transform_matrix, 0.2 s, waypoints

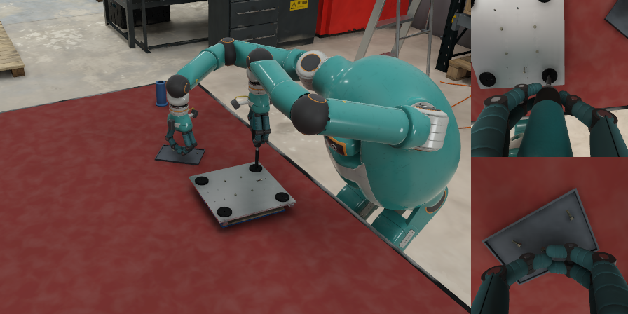R 515 -356 20, 0 2 -100, -44 90 1, 0, tips 0 -5 129, 12 4 130, -12 4 130. L 363 -130 155, 0 1 -100, -17 -98 -1, 22, tips 0 20 145, 12 -18 146, -12 -20 146. Base. Camera 1090 1040 913, -42 -75 -52, -88 48 2
right matrix: -0.899 -0.438 0.000 0.515 -0.438 0.899 0.016 -0.356 -0.007 0.014 -1.000 0.020; gripper: 0.000; thumb: 0.000 -0.005 0.129; index: 0.012 0.004 0.130; middle: -0.012 0.004 0.130
left matrix: 0.985 -0.175 -0.005 0.363 -0.175 -0.985 0.010 -0.130 -0.006 -0.009 -1.000 0.155; gripper: 0.022; thumb: 0.000 0.020 0.145; index: 0.012 -0.018 0.146; middle: -0.012 -0.020 0.146
base: 0.000 0.000 0.000

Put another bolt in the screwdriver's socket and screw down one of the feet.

right matrix: -0.782 -0.623 0.016 0.510 -0.617 0.778 0.120 -0.338 -0.087 0.084 -0.993 0.042; thumb: 0.000 -0.004 0.128; index: 0.012 0.002 0.129; middle: -0.012 0.003 0.129
left matrix: 0.985 -0.175 -0.008 0.364 -0.175 -0.985 0.008 -0.130 -0.009 -0.007 -1.000 0.167; gripper: 0.007; thumb: 0.000 -0.013 0.127; index: 0.012 0.006 0.136; middle: -0.012 0.007 0.134
